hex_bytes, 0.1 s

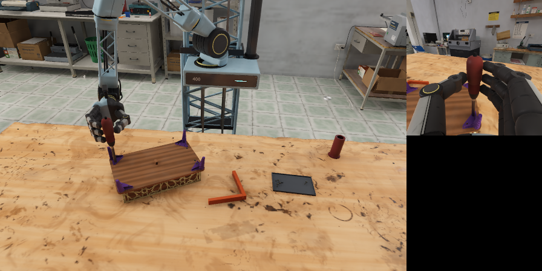R -315 504 778, 27 3 -96, -96 3 -27, 29, tips 0 -27 175, 30 25 177, 0 26 177, -30 24 177. Camera 702, 1 56 83, 100 -2 0

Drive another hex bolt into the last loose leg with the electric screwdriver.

7F9802800800800800E8B800800800800800800800800800800800800
